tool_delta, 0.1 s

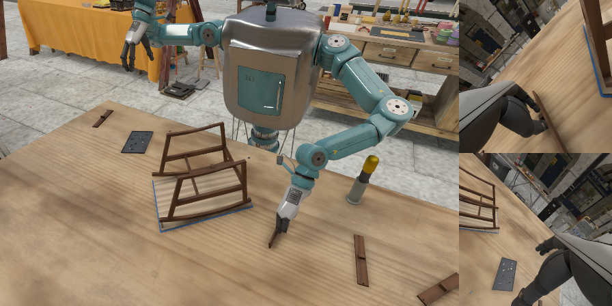R -323 362 938, 0 100 0, -45 0 -89, 96, tips 15 -12 123, 21 106 124, 4 106 125. L 165 649 439, 0 100 0, 48 0 88, 11, tips 15 -29 125, 15 -65 126, 6 -43 74. Base. Camera 678, 1 65 76, 100 -1 0

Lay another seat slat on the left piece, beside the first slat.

L506500500500500500501t500500500i500500500m500500500
